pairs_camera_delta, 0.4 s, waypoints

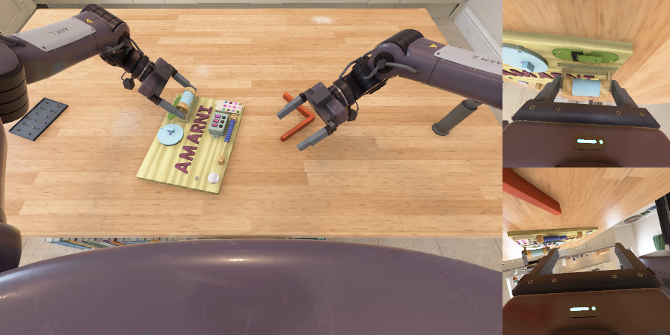R 101 -96 566, -80 54 25, 33 76 -56, 109. L -196 -199 680, 69 47 55, 21 -86 46, 93. Base. Head 0 62. Camera 556, 0 -47 -89

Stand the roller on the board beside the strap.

R: position x=+0 y=+0 z=+0 rotation rx=+0.0 ry=+0.0 rz=+0.0 | L: position x=+0 y=+2 z=+1 rotation rx=+0.3 ry=-0.3 rz=+0.1 grip=-10 | base forward=+0 left=+0 turn_left=+0.0 | head pan=+0.0 tilt=-0.2
